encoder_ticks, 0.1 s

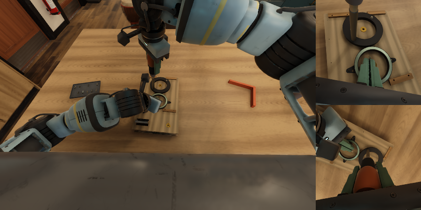R joints 125 7 -84 80 -92 95 -52, 544 21 186, 10 2 -99, 82 56 9, 37. L joints 78 26 -68 123 24 -83 -130, 485 16 49, 57 -33 -75, -49 -87 1, 2. Torso joints 352. Base. Camera 199 0 477, 51 1 -86, 1 -100 0
3470,2132,1097,2957,998,3127,1459,37,2930,2347,1278,3453,2326,1106,569,2,352,0,0,2048

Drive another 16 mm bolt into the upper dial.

3462,2151,1114,2961,1008,3115,1545,0,2932,2348,1272,3444,2334,1100,567,0,349,0,0,2048
